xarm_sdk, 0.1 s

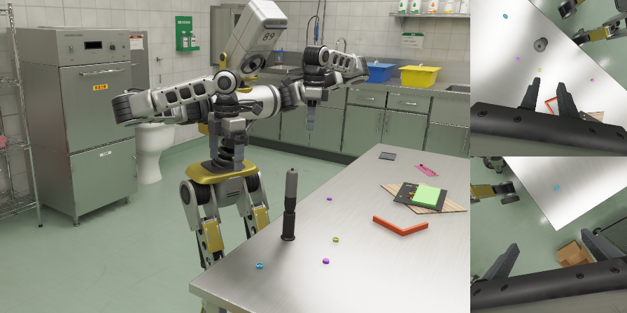R 411 -290 1088, 0 0 -100, 100 -1 0, 110. L 381 38 1139, -1 0 -100, -72 69 1, 30. Base. Camera 1295 -858 1443, -79 53 -31, 55 83 2
right.set_servo_cartesian([410.6, -289.7, 1087.6, -179.8, 0.2, 89.6])
right.set_gripper_position(850)
left.set_servo_cartesian([381.2, 37.6, 1138.6, 179.6, -0.3, -133.7])
left.set_gripper_position(230)
base.move(0.0, 0.0, 0.0)

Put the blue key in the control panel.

right.set_servo_cartesian([410.5, -289.8, 1087.6, -179.8, 0.2, 89.6])
left.set_servo_cartesian([396.3, 47.5, 1111.6, 179.6, -0.3, -116.7])
base.move(0.0, -0.1, 0.0)
